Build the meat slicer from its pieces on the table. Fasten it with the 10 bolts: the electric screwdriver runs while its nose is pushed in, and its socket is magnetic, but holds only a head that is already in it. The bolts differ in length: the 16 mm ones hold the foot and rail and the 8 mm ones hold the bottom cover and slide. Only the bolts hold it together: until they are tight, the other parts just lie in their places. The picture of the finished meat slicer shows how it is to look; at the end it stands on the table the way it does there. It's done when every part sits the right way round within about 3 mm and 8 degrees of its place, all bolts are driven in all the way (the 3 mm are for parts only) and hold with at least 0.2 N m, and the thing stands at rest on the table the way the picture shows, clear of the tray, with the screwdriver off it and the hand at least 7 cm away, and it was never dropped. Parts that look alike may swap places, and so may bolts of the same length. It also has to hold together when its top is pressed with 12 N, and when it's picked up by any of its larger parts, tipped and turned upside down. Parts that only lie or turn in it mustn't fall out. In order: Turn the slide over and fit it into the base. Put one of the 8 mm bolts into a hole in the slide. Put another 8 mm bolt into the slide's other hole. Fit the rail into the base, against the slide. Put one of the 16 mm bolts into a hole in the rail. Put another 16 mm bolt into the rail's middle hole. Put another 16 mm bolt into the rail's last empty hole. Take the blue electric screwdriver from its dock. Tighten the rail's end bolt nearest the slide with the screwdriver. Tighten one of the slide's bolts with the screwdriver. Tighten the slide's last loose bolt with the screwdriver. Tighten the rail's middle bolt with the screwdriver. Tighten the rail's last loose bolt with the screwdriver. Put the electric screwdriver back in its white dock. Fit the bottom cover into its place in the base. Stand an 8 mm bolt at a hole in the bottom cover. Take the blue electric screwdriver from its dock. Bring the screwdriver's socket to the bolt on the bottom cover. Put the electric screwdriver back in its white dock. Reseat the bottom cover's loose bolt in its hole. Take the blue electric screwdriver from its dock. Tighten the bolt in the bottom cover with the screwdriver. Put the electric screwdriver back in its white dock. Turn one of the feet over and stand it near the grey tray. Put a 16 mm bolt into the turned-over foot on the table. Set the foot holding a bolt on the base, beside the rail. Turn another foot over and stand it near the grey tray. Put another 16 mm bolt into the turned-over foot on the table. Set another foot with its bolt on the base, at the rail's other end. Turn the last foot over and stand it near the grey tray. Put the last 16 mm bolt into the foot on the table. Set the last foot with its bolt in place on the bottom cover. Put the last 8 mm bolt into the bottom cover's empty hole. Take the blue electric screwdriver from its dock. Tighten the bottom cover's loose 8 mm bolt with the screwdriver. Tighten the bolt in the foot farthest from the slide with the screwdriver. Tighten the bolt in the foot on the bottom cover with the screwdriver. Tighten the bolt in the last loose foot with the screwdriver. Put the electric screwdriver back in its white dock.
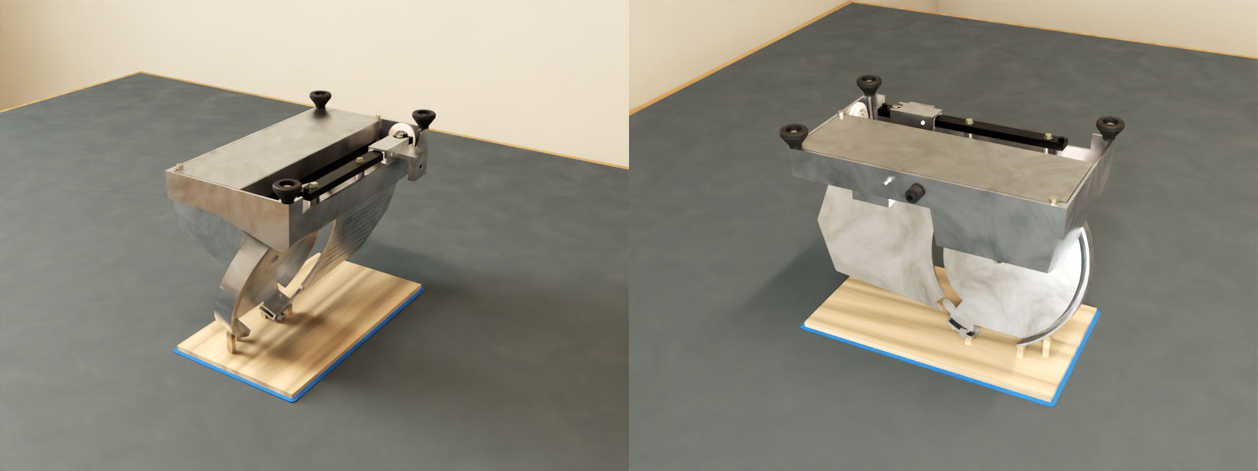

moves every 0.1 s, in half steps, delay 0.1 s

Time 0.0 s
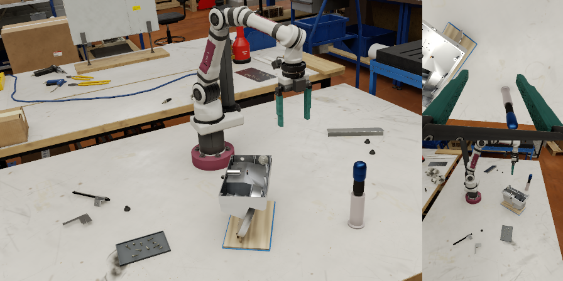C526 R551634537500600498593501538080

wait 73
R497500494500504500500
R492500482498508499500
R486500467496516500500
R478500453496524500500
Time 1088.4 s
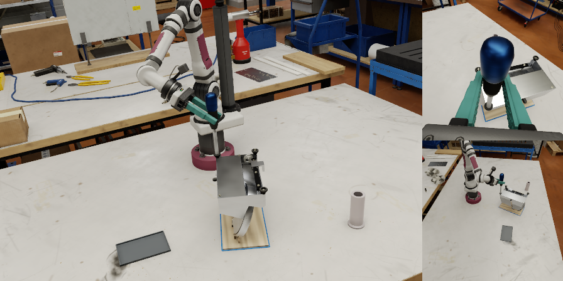C526 R495627537579555472466500406030

hold
hold
hold
hold
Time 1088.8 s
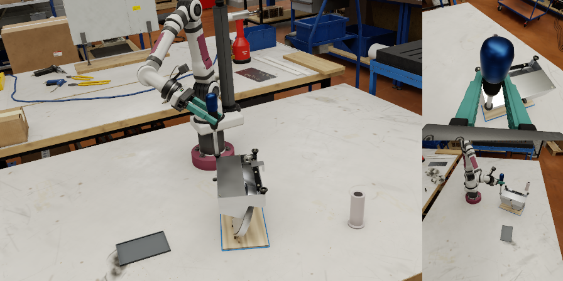C526 R495627537579555472466500406030

hold
hold
R500504500
hold
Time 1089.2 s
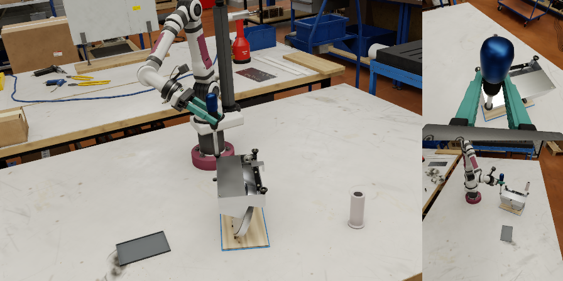C526 R495627537579555472466500406030

R500506500
hold
hold
hold
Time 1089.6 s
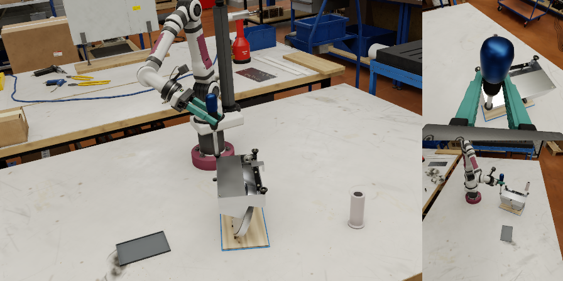C526 R495627537579555472466500406030

hold
hold
hold
hold
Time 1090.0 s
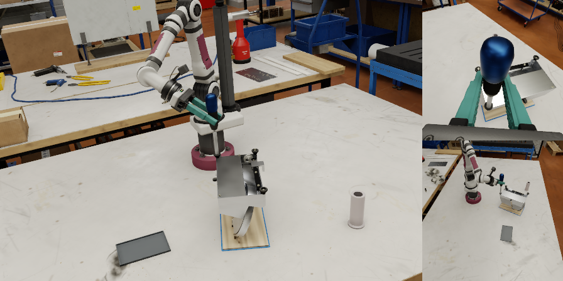C526 R495627537579555472466500406030

hold
hold
hold
hold
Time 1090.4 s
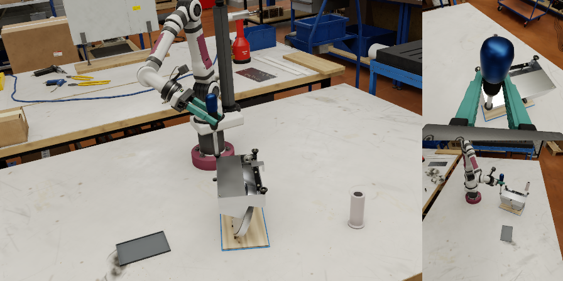C526 R495627537579555472466500406030

hold
hold
R501504498
hold
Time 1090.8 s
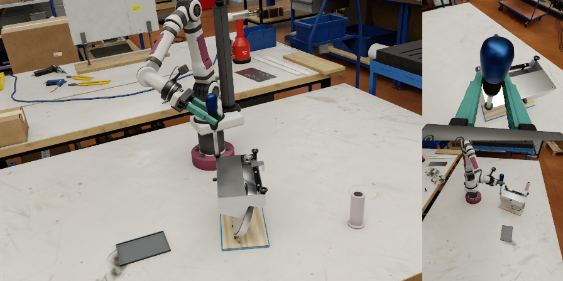C526 R495627537579555472467500406030

R500504500
R500506500
hold
hold
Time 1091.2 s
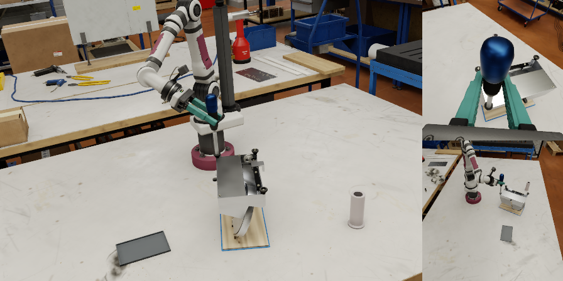C526 R495627537579555472466500406030

hold
hold
R502506501
hold
hold
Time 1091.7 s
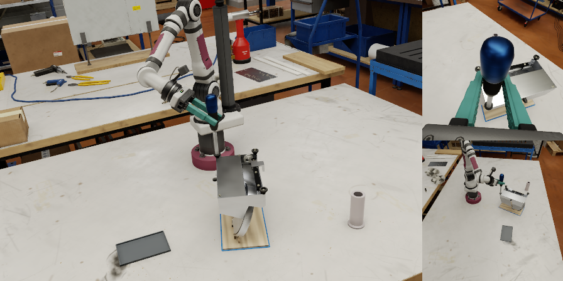C526 R495627537579555472466500406030

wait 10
R501502498
R501498498
R500490500
R504482500
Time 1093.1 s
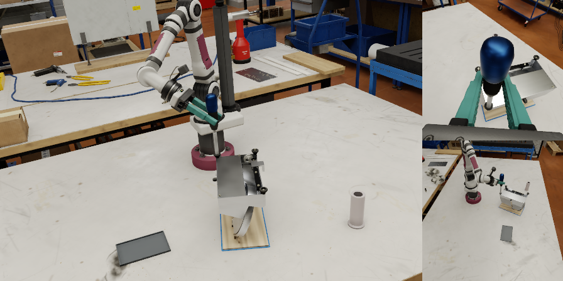C526 R495626537579555472467500406030

R513472498500498500500
R524466497498494499500
R540466497498488499500
R558466498500484500500
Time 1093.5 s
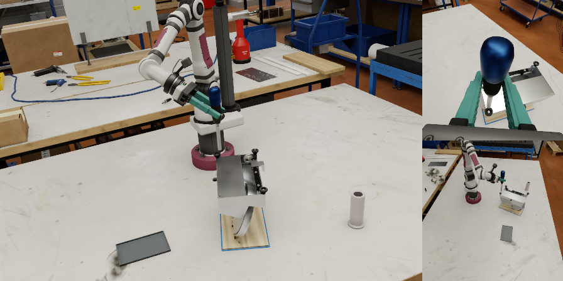C526 R499621536579555474469499405030

R573468499501480498500
R581472502499478497500
R578480507497478496500
R566486509499482497500
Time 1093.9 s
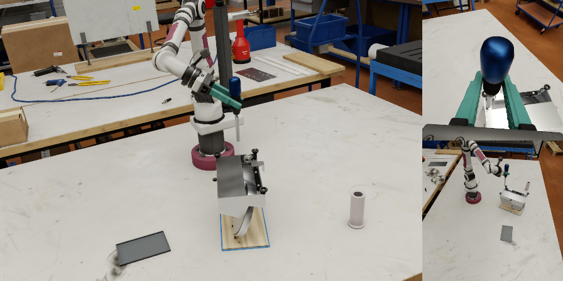C526 R515615536582556487484500401030

R551494507501488498500
R534500505499492497500
R515506502
R504506500500498500500
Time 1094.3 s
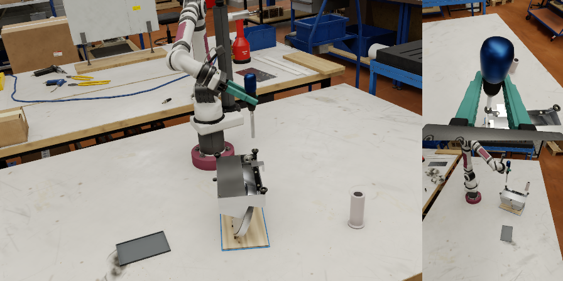C526 R524615538583555494493499400030

R502504501
hold
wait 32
R500500500
R498506499
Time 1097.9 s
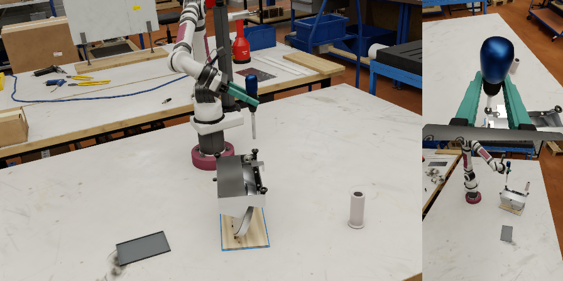C526 R525616538583555494493499400030

R498514499
R500524500
R500530500
R498528499
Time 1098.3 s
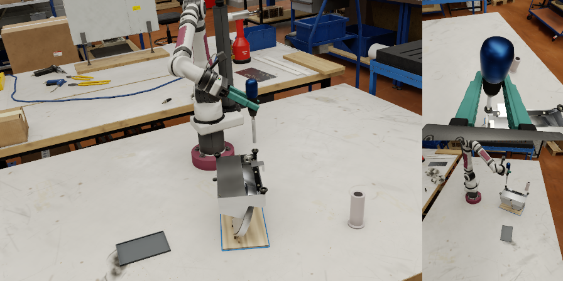C526 R525620538583555494493499400030

R498522499
R500516500
R500510500
R499504502
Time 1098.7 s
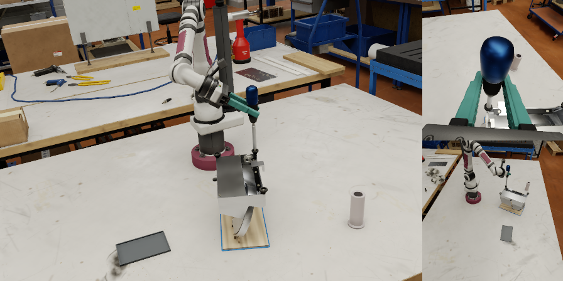C526 R525624538583555494493499400030

R499502502
hold
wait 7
R502504501
hold
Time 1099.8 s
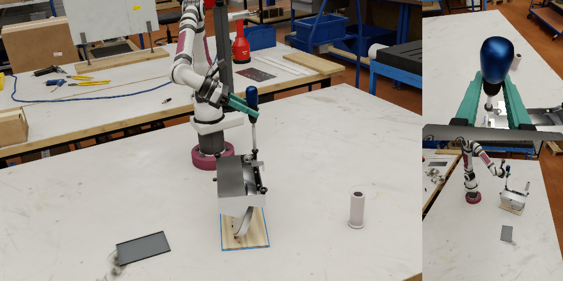C526 R524625538583555494493499400030

R499504502
R499504502
hold
R502506501
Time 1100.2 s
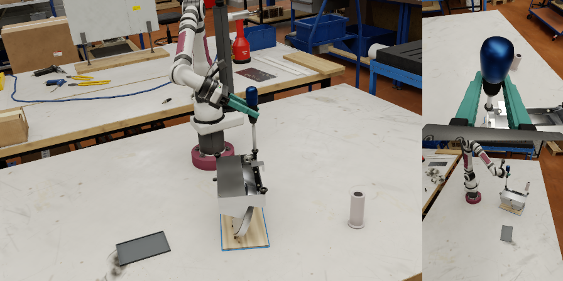C526 R524625538583555494493499400030

hold
hold
hold
hold
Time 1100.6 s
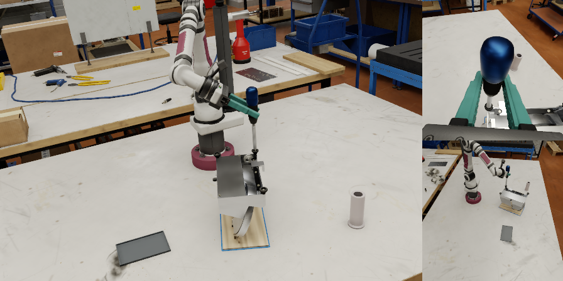C526 R525625538583555494493499400030

R500504500
hold
R499506502
hold
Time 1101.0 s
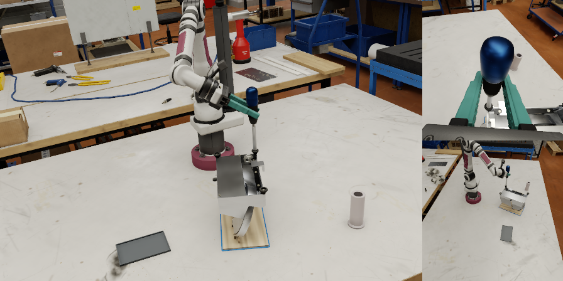C526 R525625538583555494493499400030

hold
hold
hold
hold
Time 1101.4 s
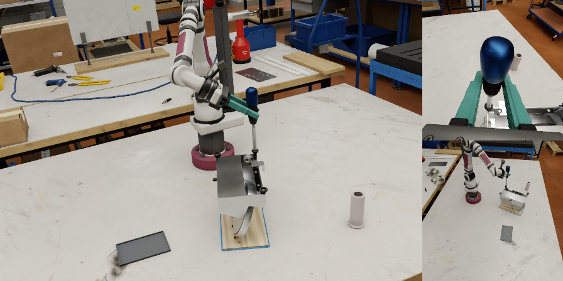C526 R524626538584555494493499400030

hold
hold
hold
hold
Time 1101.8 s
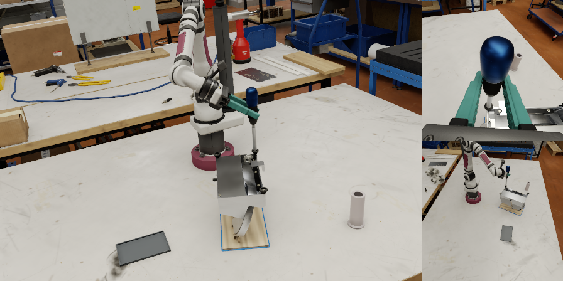C526 R524626538584555494493499400030

R502506501
hold
hold
hold
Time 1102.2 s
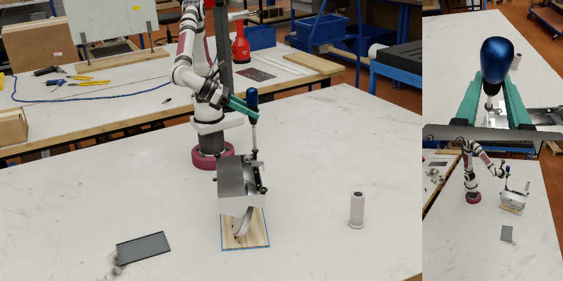C526 R525626538583555494493499400030

hold
R500506500
hold
hold
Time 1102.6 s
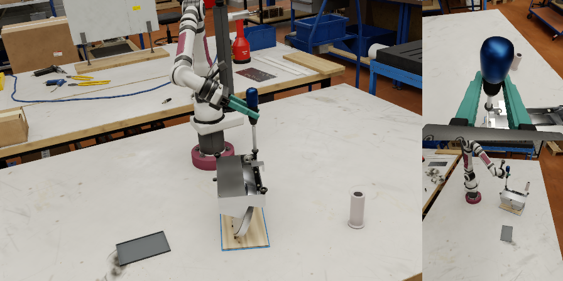C526 R525626538583555494493499400030

hold
hold
hold
R501506503
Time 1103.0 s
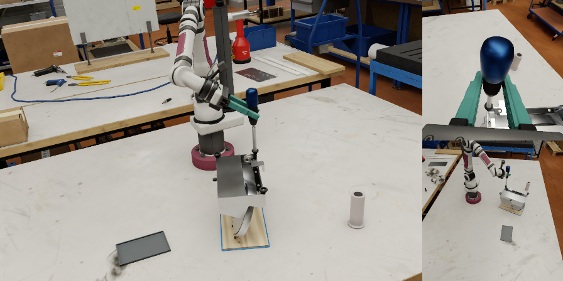C526 R525626538583555494493499400030

hold
hold
hold
hold
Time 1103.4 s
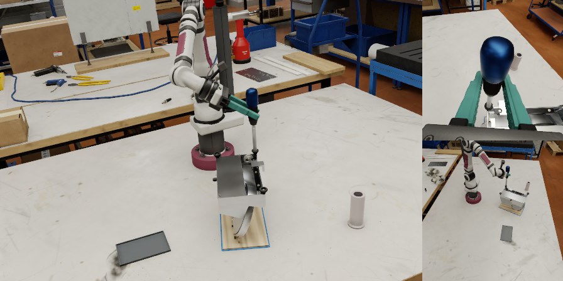C526 R525626538583555494493499400030

R500506500
hold
hold
hold
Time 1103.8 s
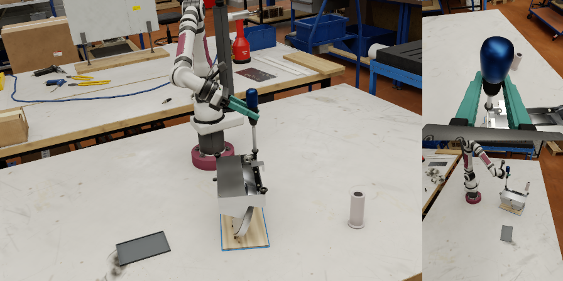C526 R524626538583555494493499400030

hold
hold
hold
R501506503
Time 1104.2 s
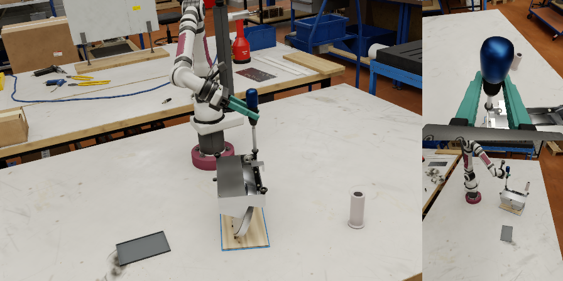C526 R524626538583555494493499400030

hold
hold
R500504500
hold
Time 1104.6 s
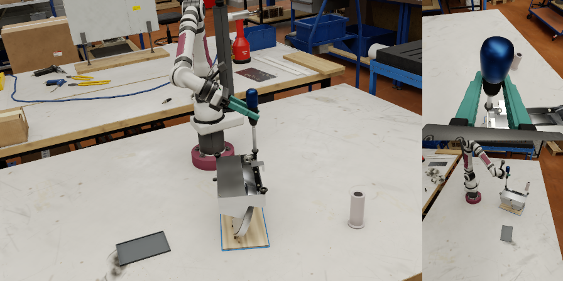C526 R524627538583555494493499400030

R500506500
hold
hold
hold
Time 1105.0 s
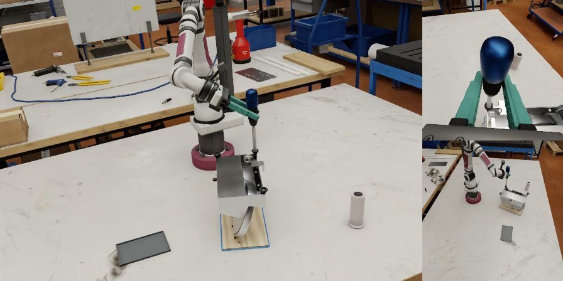C526 R524627538584555494493499400030

hold
hold
R501506503
hold
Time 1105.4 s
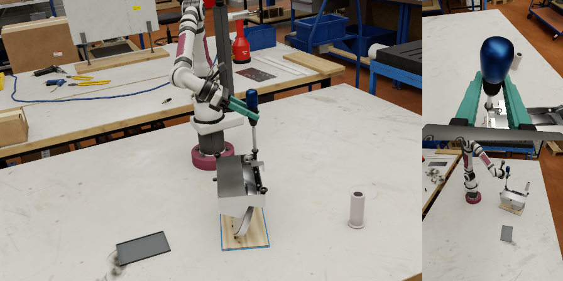C526 R524627538584555494493499400030

hold
hold
hold
hold
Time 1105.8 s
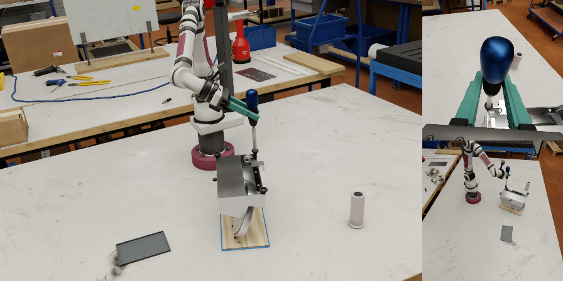C526 R524627538583555494493499400030

hold
R500506500
hold
hold
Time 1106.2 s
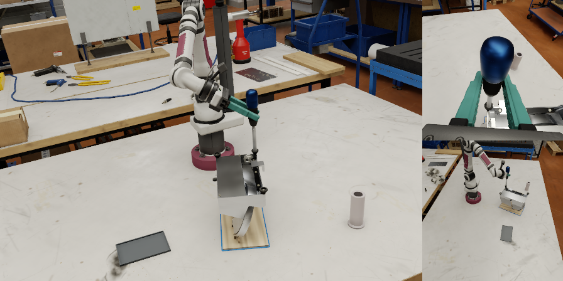C526 R524627538584555494493499400030

hold
hold
hold
hold
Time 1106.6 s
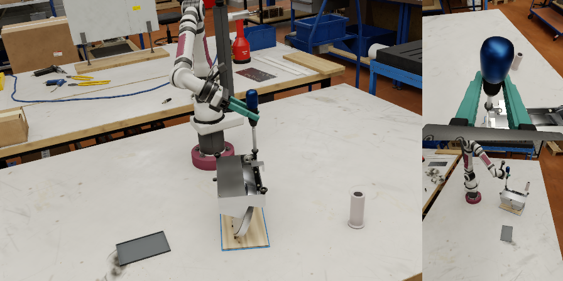C526 R524627538584555494494499400030

hold
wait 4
R502502501
R502500501
R502494501
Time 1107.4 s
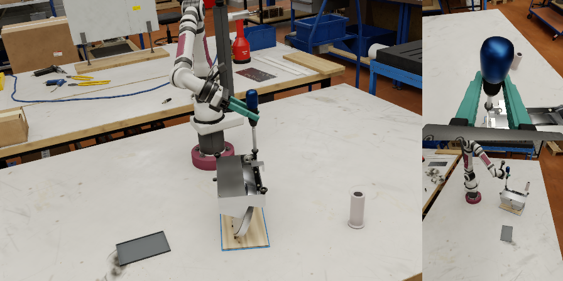C526 R525627538583555494493499400030

R502486501
R506478494
R510472482
R521478466500500500500
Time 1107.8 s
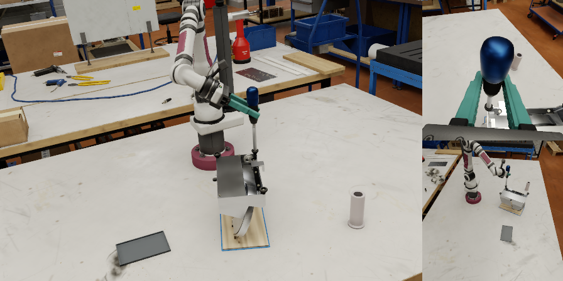C526 R525624537583556494493500400030

R532488451499500502500
R543498439499500502500
R555504430499500502500
R565508428497500501500
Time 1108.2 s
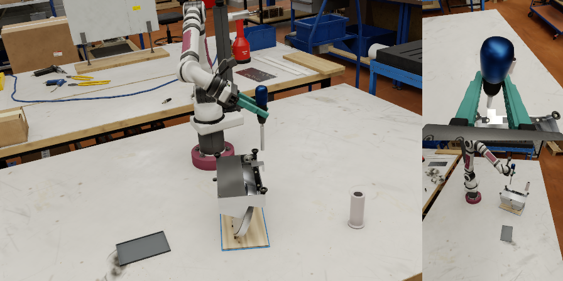C526 R532622528582557496495500400030

R569510433
R573514438496502500500
R577514444
R581514449
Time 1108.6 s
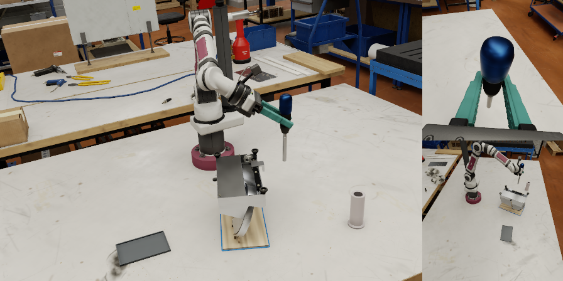C526 R547625513581558496496499400030

R585516453
R588518462497504496500
R591518468498504495500
R591518472
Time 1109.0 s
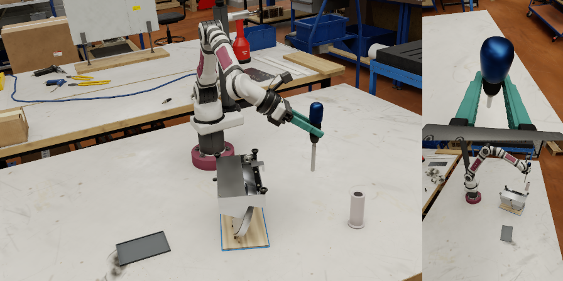C526 R565629504581558495495498400030

R590518477500502496500
R582524484
R569530490500504496500
R551534494
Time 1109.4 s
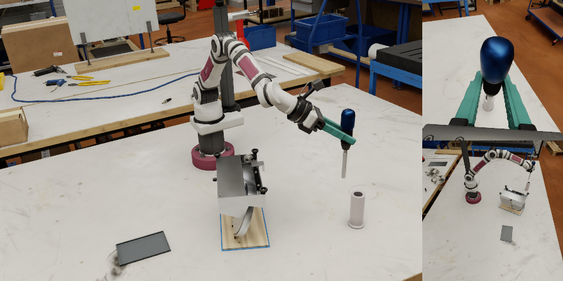C526 R587634499583556495494499400030

R531536497
R516532500
R504524500
R500512500
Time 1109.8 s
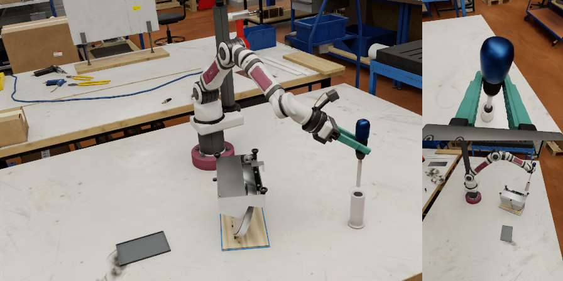C526 R593642499583555494493500400030

hold
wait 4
R500500500
hold
hold
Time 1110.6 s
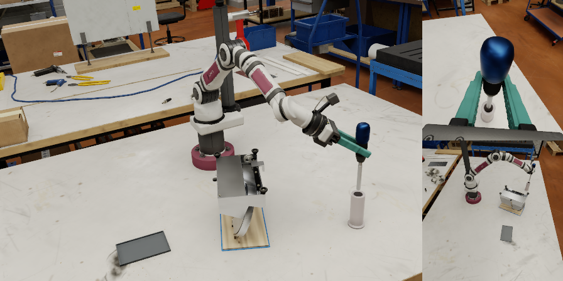C526 R593643498583555494493499400030

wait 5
R500500500
R500504500
R500508500
R500514500
R499524502
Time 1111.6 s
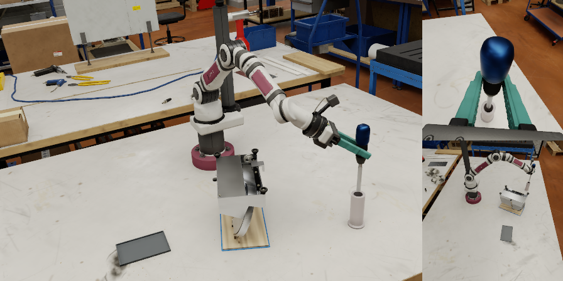C526 R593645498583555494493499400030

R499536502
R499546502
R500554500
R500558500
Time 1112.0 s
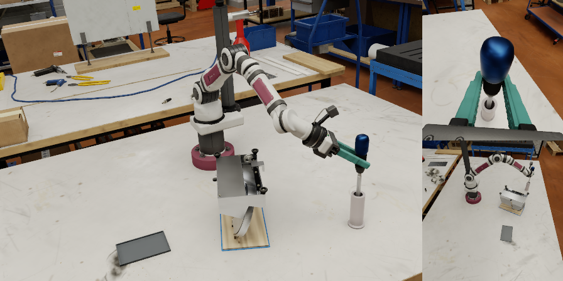C526 R593653499583555494493499400030

R500560500
R498554499
R498548499
R500538500
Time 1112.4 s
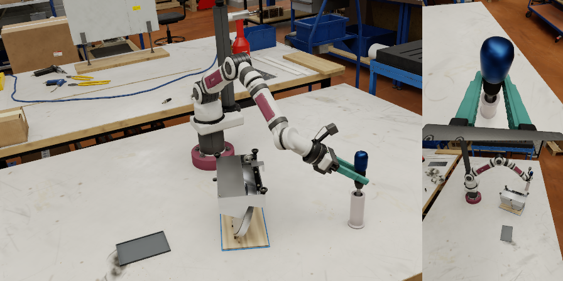C526 R593667499583555494493499400030

R500528500
R500518500
R500512500
R500506500
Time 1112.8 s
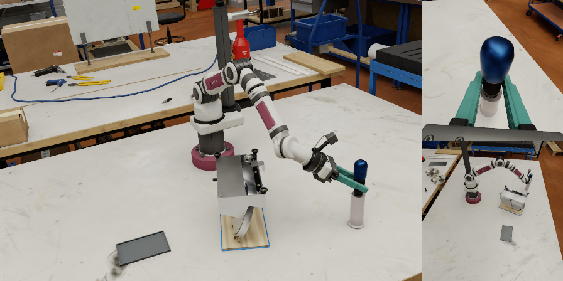C526 R593671499583555494493499400030

R500504500
hold
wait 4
R502502501500500500520
hold
